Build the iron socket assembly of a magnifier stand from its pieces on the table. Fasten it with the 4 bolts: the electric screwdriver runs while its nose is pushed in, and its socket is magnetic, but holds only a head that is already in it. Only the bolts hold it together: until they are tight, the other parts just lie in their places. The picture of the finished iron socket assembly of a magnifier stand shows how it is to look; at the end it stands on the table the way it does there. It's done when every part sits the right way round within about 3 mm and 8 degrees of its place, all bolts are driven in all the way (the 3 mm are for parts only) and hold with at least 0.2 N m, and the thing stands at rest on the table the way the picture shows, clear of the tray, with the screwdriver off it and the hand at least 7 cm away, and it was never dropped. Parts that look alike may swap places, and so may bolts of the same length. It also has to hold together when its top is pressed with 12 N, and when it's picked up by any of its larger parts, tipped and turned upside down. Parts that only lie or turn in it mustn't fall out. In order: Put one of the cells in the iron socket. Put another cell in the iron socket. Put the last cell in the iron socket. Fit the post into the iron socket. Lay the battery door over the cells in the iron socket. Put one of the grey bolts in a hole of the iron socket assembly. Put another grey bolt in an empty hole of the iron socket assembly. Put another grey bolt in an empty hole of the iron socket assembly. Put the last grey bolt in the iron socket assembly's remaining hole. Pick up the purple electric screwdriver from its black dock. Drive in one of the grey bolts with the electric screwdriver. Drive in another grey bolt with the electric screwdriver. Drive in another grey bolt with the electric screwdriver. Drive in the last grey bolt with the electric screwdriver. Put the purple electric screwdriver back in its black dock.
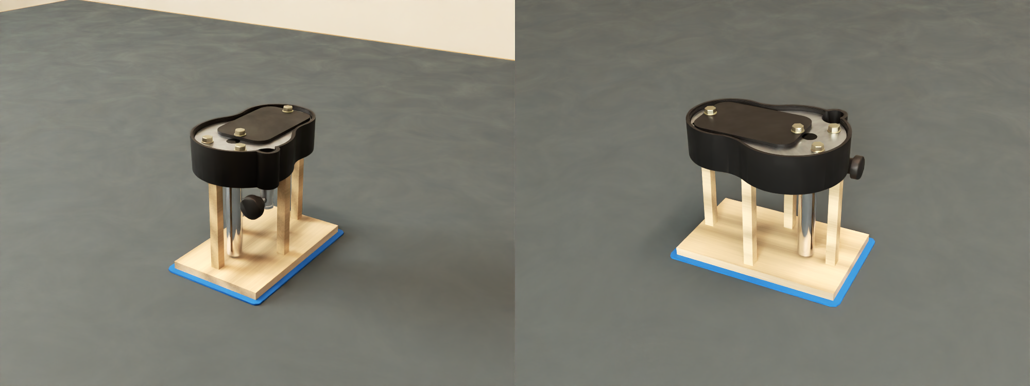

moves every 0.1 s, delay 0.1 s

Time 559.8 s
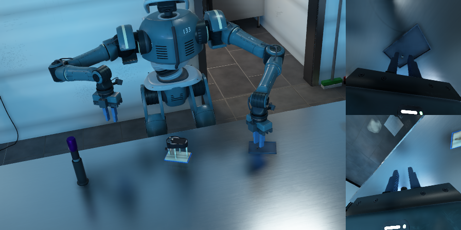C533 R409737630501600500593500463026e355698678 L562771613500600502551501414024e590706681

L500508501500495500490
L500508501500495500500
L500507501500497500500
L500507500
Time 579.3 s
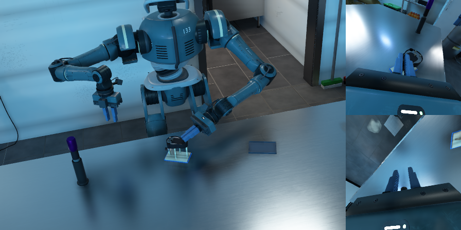C533 R409737630501600500593500463026e355698678 L486753607418529451449499586006e581732688

hold
L499500500500500500500
hold
hold
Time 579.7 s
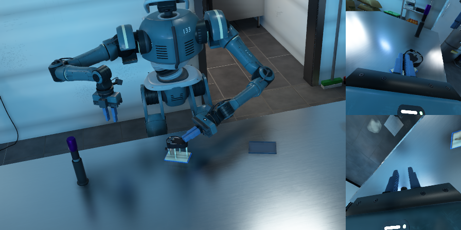C533 R409737630501600500593500463026e355698678 L486754607417524450449499586006e580736691

L500500500
hold
hold
hold
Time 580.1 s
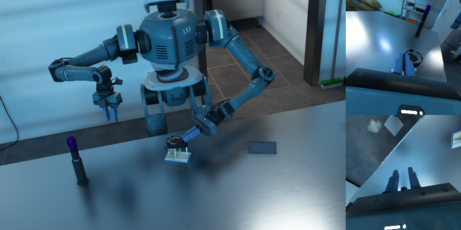C533 R409737630501600500593500463026e355698678 L486754607417524450449499586006e580736691

hold
hold
hold
hold
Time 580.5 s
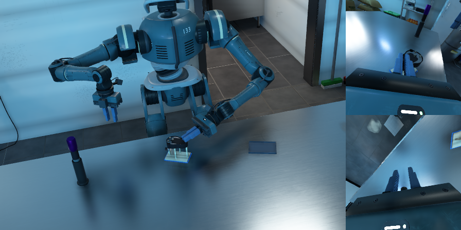C533 R409737630501600500593500463026e355698678 L486754607417524450449499586006e580736691

hold
hold
hold
hold
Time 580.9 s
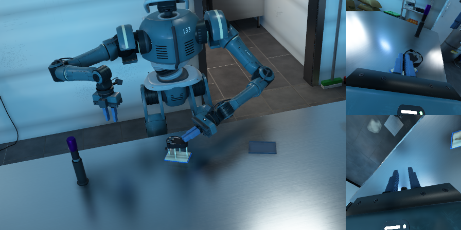C533 R409737630501600500593500463026e355698678 L486754607417524450449499586006e580736691

hold
hold
hold
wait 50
L500500500500500500515
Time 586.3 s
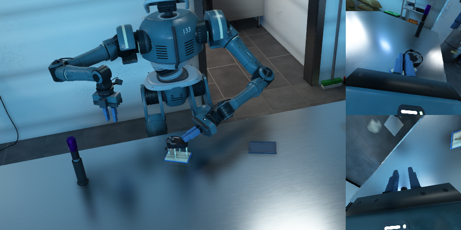C533 R409737630501600500593500463026e355698678 L486754607417524450449499586006e580736691

L500500500500500500504
hold
hold
hold
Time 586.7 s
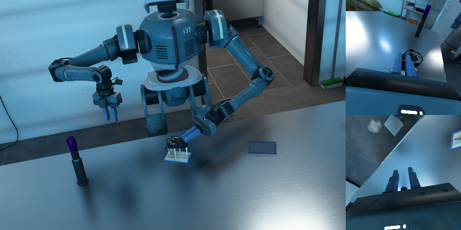C533 R409737630501600500593500463026e355698678 L486754607417524450449499586010e580736691

hold
hold
hold
hold
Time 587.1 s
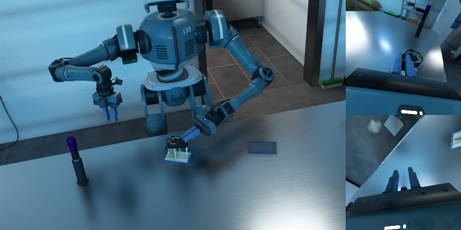C533 R409737630501600500593500463026e355698678 L486754607417524450449499586010e580736691

hold
hold
hold
hold
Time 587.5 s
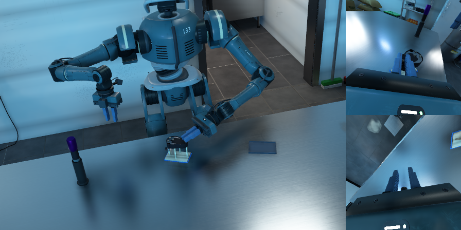C533 R409737630501600500593500463026e355698678 L486754607417524450449499586010e580736691

hold
hold
hold
hold
hold
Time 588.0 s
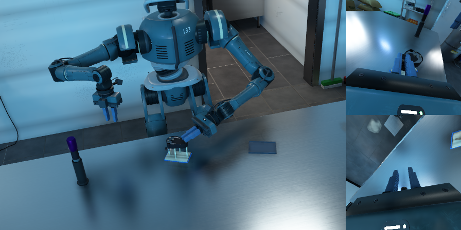C533 R409737630501600500593500463026e355698678 L486754607417524450449499586010e580736691

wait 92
R500498500 L500499500
R499494498 L500495500
R498489496 L500493500500499500503
R497485495 L498494501500496500503
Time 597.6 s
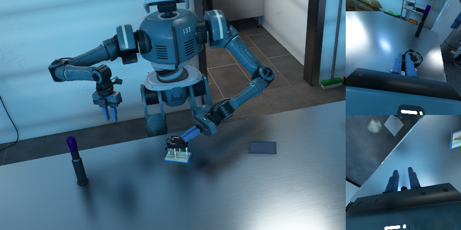C533 R409736630500600500593500463026e355697678 L486753607417524450449499586010e580736691

R496482495 L497496503500494500503e507488495
R495480493 L494496504499493500487
R494480490500499500500 L492496505499492501500
R492479487 L491497505499490502500
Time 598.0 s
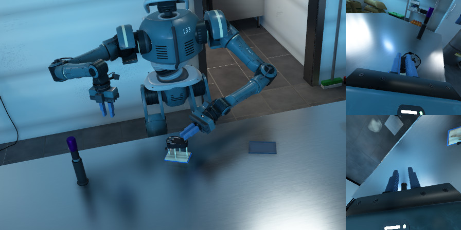C533 R407728627501600500593499463026e356696676 L485751609421524444442500581013e582732689

R490478485500499500500 L493500504499488502500
R485479479500497500500e505490491 L496501503499490501500
R478481468500495500500e506484490 L498502502499493501500
R472486460500494500505e507482488 L499503501499496501500e488514510
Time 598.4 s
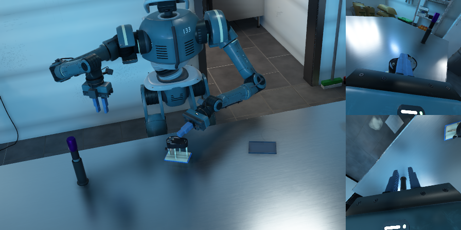C533 R402719620501600500594499466026e358694672 L481750611429521432431499572000e571749700

R468495456500494501500
R467497455499494501510e513493483
R467498454499493501500 Le500500499
R469500458499494501511e519492479
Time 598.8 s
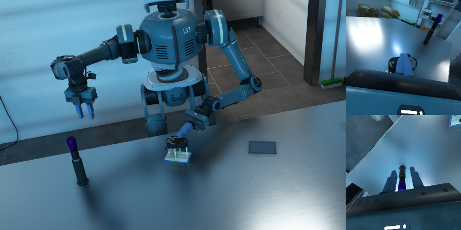C533 R390715602501600501597499475040e363689665 L481751611432520430428499569000e568752703

R476503466499495501500 Le500503499
R483504477498496501521
R491509489 L500500500
R497507496
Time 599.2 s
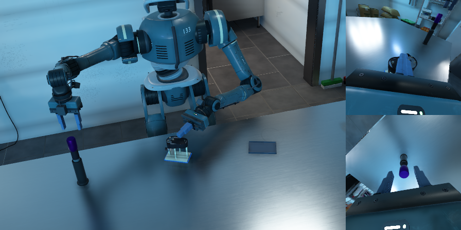C533 R379715587501600501598500482059e370687657 L481751611432520430428499569000e568753703

R500505499500500500500
hold
R500500500
hold
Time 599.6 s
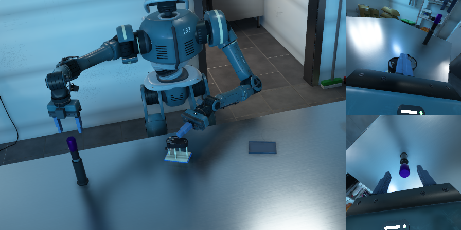C533 R379717586500600500599500483070e371687657 L481751611432520430428499570000e568753703

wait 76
R500502499 L500502500
R499506496 L499506500
R498512492500500500503 L499509500
R498518489 L500507500
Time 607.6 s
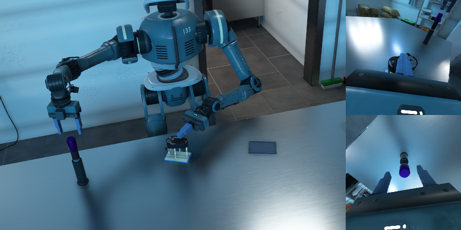C533 R378719585501600500599499483070e371688657 L481753611432520430428499570000e568753703

R499523490500500500490 L500506500
R499524494 L500505499
R500525498500500500483 L500504500
R501524500 L500504500
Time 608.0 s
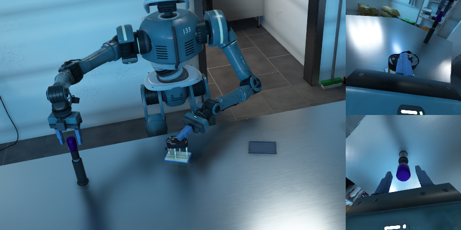C533 R378729581501600501598499483058e373690655 L481755611432520430428499570000e568753703

R501521500 L500505500
R500515500
R500509500
hold
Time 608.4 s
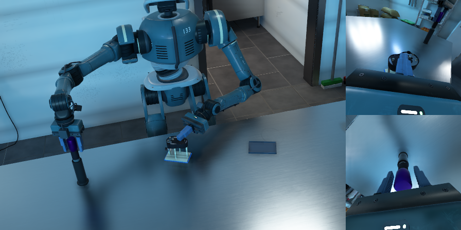C533 R378737582501600501599500483054e372694655 L481755611432519430428499570000e568753704

R500500500500500500503
hold
R500500500500500500494
hold
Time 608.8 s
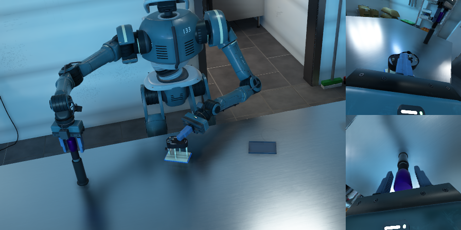C533 R378737582501600501599499483057e372694656 L481755611431519430428499570000e568753704

hold
hold
hold
hold
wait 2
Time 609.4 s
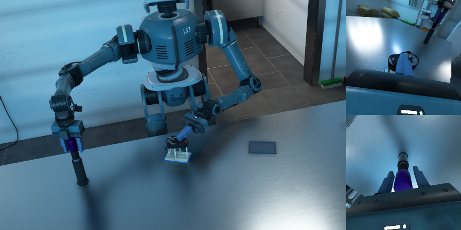C533 R378737582501600501598499483051e372694656 L481755611432519430428499570000e568753704

R500500499
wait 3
R500500500500500500460
R500500500500500500460
R500500500500500500460
R500501500500500500460
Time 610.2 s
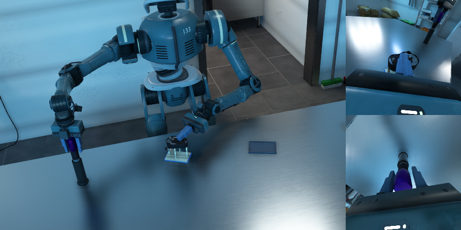C533 R378737582501600501599499483040e372694656 L481755611431519430428499570000e568753704

R500501499
hold
L501505500
hold
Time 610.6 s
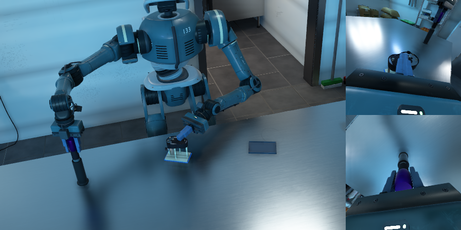C533 R378737582500600501599500483035e372694656 L481755611431519430428499570000e568753704

hold
hold
hold
hold
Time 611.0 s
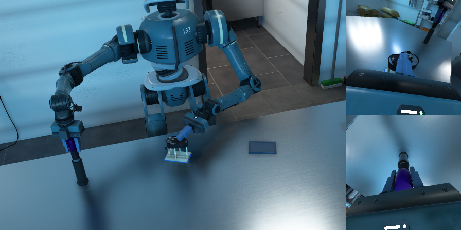C533 R378737582500600501599500483035e372694656 L481755611431519430428499570000e568753704

hold
hold
hold
hold
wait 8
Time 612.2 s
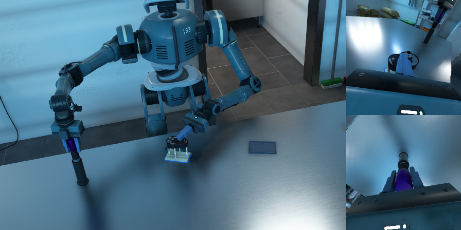C533 R378737582500600501599500483035e372694656 L481755611431519430428499570000e568753704

hold
hold
hold
hold
hold
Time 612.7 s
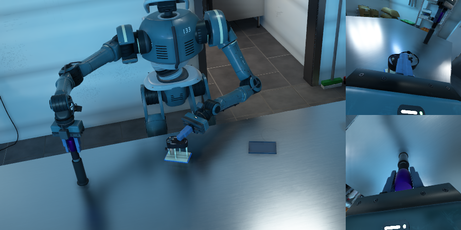C533 R378737582500600501599500483035e372694656 L481755611431519430428499570000e568753704

hold
hold
hold
hold
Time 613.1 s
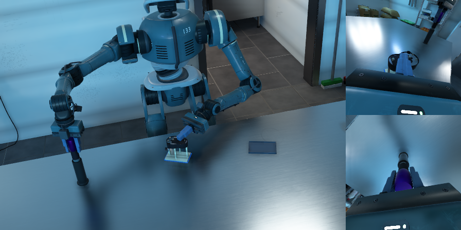C533 R378737582500600501599500483035e372694656 L481755611431519430428499570000e568753704

hold
hold
hold
hold
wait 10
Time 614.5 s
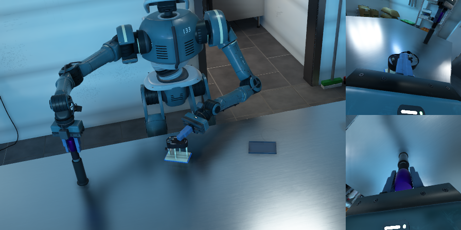C533 R378737582500600501599500483035e372694656 L481755611431519430428499570000e568753704

hold
hold
hold
hold
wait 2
